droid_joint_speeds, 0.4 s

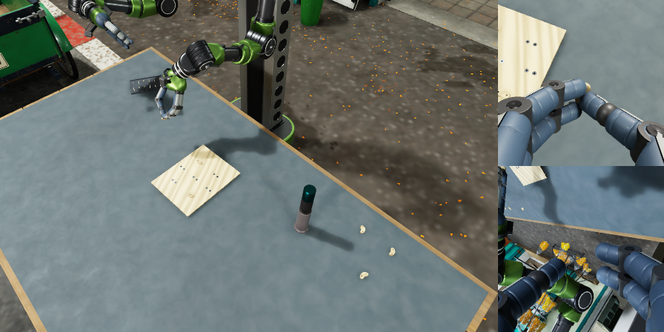R joints 7 24 90 88 -99 140, 550 -72 270, -29 71 -64, -34 -70 -63, 26, tips 0 -22 146, 12 21 147, -12 21 147. L joints 7 4 112 36 -74 89, 627 241 166, 61 17 -78, 30 -95 3, 0, tips 0 7 144, 12 -4 146, -12 -6 146. Torso joints 611. Base. Camera 1050 1079 992, -44 -45 -78, -71 70 0

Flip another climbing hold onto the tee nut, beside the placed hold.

[0.00, 0.00, 0.00, 0.00, 0.00, 0.00, 0.79, 0.000, 0.000, 0.000, 0.000, 0.000, 0.000, 0.000, 0.000, 0.000, 0.04, 0.24, -0.24, -0.34, 0.03, 0.90, 1.00, 0.000, 0.000, 0.000, 0.000, 0.000, 0.000, 0.000, 0.000, 0.000, 0.000, 0.000, 0.000, 0.000]
